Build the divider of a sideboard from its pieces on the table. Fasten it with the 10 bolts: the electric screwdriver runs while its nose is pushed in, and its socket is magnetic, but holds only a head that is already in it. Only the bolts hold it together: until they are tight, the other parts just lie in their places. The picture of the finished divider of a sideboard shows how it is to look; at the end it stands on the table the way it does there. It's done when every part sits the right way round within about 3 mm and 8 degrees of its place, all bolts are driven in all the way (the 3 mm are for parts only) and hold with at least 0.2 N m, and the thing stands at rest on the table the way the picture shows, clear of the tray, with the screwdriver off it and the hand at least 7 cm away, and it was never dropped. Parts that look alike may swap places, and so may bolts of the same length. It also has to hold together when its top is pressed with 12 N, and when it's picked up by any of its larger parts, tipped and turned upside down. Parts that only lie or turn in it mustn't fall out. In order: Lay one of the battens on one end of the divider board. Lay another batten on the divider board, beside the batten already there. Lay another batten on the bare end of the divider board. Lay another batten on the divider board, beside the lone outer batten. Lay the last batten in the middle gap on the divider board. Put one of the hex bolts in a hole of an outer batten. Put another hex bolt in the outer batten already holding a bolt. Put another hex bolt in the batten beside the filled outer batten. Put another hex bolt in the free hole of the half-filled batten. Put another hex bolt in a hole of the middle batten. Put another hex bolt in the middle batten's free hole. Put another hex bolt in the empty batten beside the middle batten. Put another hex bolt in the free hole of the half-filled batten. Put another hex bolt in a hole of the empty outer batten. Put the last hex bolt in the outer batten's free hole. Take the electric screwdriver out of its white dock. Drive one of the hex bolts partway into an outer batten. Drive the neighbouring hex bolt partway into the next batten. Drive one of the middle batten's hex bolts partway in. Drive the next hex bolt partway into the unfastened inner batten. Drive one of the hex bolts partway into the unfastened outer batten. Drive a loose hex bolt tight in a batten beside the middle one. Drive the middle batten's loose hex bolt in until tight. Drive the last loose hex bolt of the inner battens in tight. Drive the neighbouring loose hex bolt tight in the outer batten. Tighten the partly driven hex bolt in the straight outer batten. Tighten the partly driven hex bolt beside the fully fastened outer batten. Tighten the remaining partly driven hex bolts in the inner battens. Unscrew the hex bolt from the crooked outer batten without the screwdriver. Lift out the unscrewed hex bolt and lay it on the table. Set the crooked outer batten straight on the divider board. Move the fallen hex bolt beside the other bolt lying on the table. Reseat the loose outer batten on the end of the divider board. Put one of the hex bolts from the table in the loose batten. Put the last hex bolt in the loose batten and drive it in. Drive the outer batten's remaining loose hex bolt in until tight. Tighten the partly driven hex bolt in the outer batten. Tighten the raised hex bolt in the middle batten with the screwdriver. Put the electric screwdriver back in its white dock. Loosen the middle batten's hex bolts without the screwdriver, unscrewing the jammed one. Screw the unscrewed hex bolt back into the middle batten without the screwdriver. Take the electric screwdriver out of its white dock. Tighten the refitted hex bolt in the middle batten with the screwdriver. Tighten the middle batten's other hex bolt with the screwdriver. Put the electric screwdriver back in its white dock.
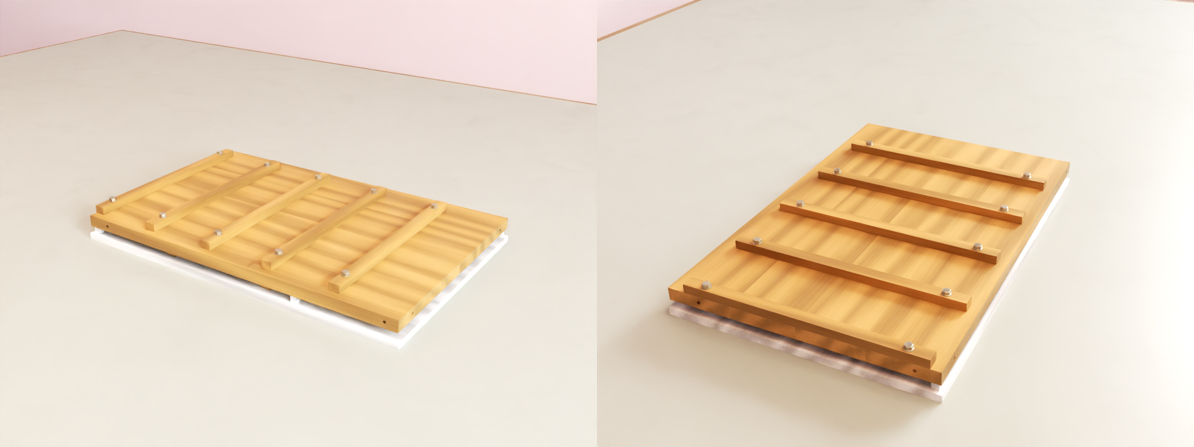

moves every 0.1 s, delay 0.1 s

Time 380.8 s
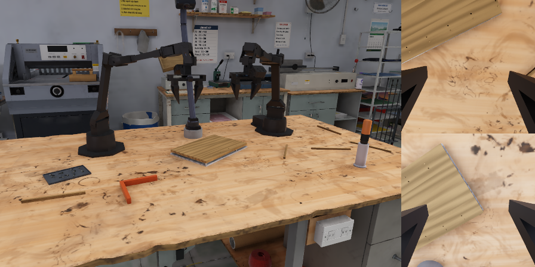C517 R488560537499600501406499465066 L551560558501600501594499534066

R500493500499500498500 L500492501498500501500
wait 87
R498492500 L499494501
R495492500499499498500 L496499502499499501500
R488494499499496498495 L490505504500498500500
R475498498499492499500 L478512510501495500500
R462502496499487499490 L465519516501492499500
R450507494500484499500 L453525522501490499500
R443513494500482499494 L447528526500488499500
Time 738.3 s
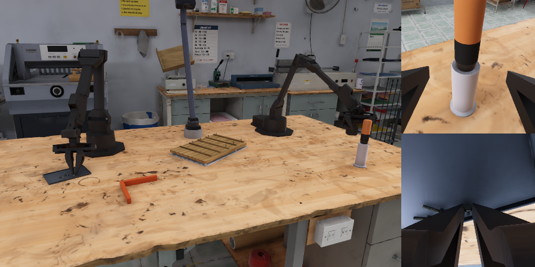C517 R386619494512580441599493511006 L666590541470538413406502534063

R500486494
R501480494497499499500
R504475493497496501500
R510473492498490504500
R522477487498480509500
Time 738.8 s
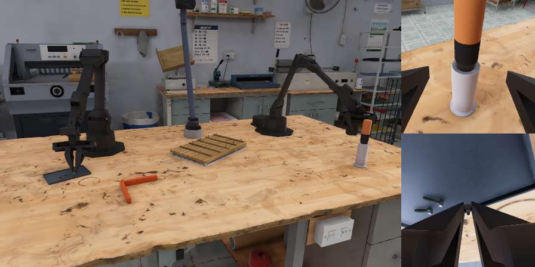C517 R387616494514580441599490510006 L666590541470538413406502534063

R538483480497466514500
R553488476495455518500
R563491476494450519500
R569491479492448519500
R572491482491448519500
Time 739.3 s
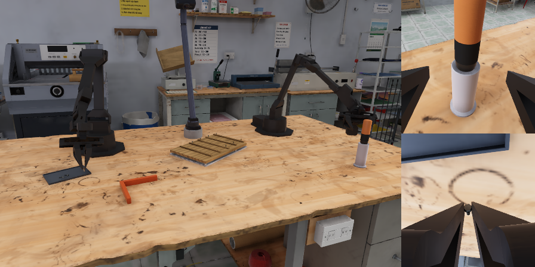C517 R402611489524582447586507550006 L666590541470538413406502534063

R573490487489448518500
R574490492488449518500
R574490497487450517500
R574490501487451516500
R573490506485451516500
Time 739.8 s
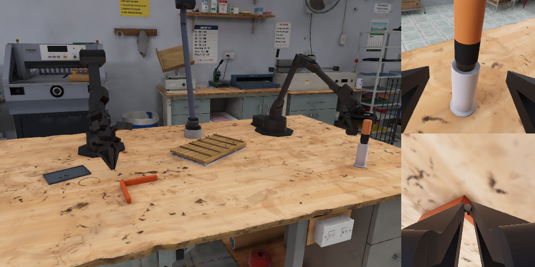C517 R430609486537583459527533591006 L666590541470538413406502534063

R573489511484451516500
R572489516483452515500
R572490520483453514500
R570490523482453513500
R568490526481454513500
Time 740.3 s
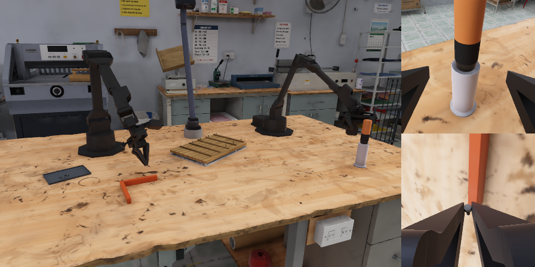C517 R458607491542585470458548577006 L666590541470538413406502534063

R566490530480454512500
R565490534480455512500
R563490538480455511500
R561489541479456511500
R559489544478456510500
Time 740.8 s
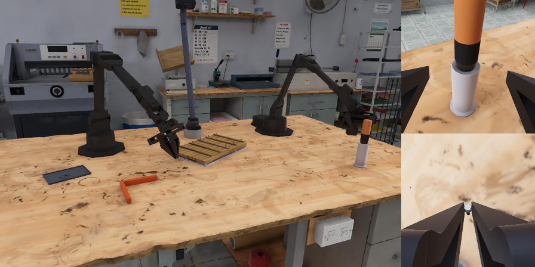C517 R483606505544587476415549522006 L666590541470538413406502534063

R557489546478457509500
R554489548477457508500
R552489550477458508500
R549489552477459507500
R547488555476460507500
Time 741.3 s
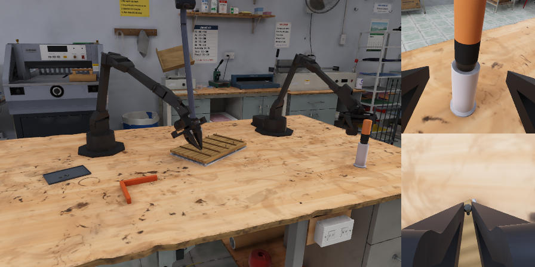C517 R504605524545586477416532456006 L666590541470538413406502534063

R542490554477461505500
R538492549479464503500
R528498537485469501500
R517506520491476499500
R510507507496483498500
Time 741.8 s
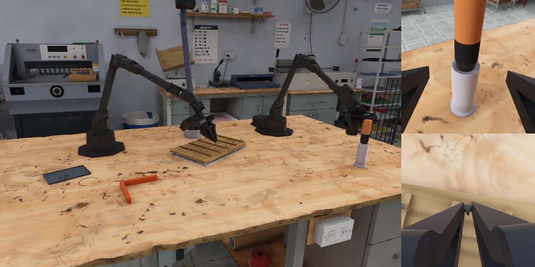C517 R518605545549584478451505413006 L666590541470538413406502534063

R505506500499490498500
hold
R501500498
hold
hold
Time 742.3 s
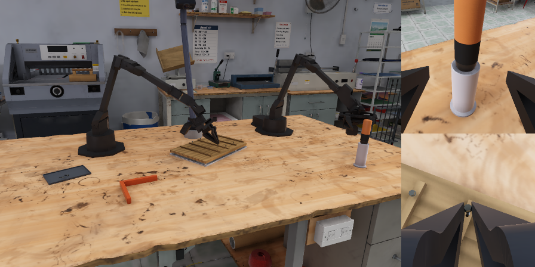C517 R520608547552584483466503406006 L666590541470538413406502534063

hold
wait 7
R502497499500499498500
R502499500501497498500
R502502499502495498500
R502504499502494498500
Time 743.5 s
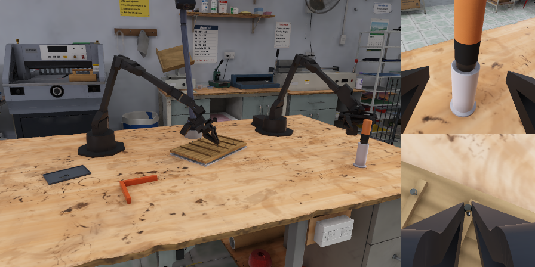C517 R521609547553583485468503405006 L666590541470538413406502534063

R502506498502494497500
R502505498502495497500
R502504499
R502502498501498498500
R502501499
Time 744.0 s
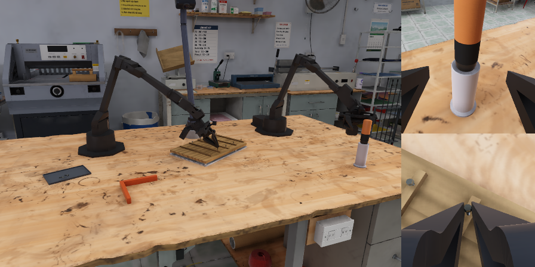C517 R521612547555583491476505403006 L666590541470538413406502534063

R504498498500498498500
R506496498500500497500
R506495498
hold
R506493498
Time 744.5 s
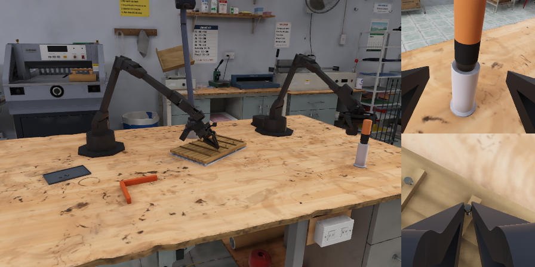C517 R521613547556583492477506403006 L666590541470538413406502534063

hold
hold
hold
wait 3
R506492498500500497514
R506492498500500497508
